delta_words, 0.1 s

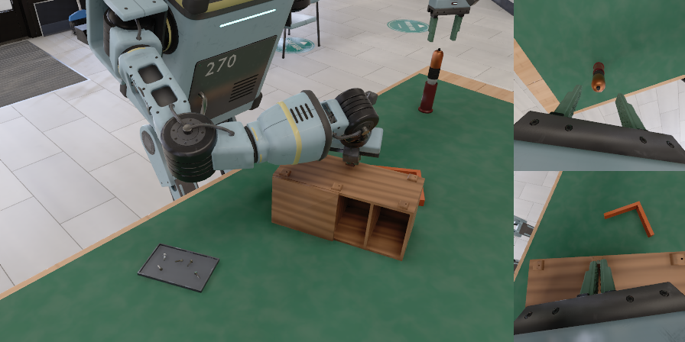R 214 593 883, 17 84 52, 96 -1 -29, 6. L 564 499 1411, 0 100 0, -99 0 -15, 62. Base. Camera 752, 0 58 82, 100 1 0

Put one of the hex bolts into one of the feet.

R down 2 close 6 B500500500
